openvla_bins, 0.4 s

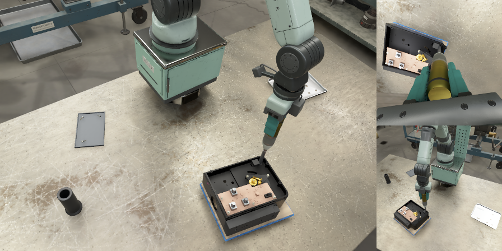R 230 1 757, -1 65 76, 63 -58 51, 34. Camera 829, 8 -60 -80

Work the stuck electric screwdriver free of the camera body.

128 128 128 128 128 128 0
